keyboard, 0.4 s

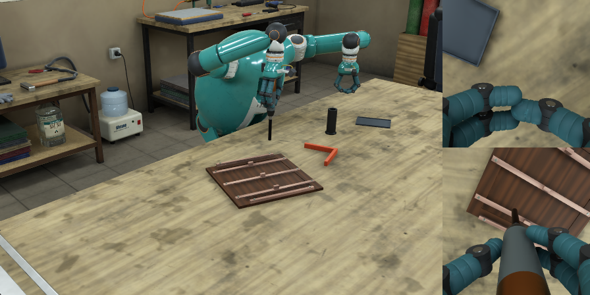R 168 558 1619, -3 100 -4, -59 -5 -81, 20, tips 0 -19 145, 12 17 146, -12 20 147. L 552 691 2124, 0 100 0, -100 0 -4, 0, tips 0 5 129, 12 -4 130, -12 -4 131. Base. Camera 813, 0 41 91, 100 1 0

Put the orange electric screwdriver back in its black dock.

R> d59 r17 w67 q7 x15
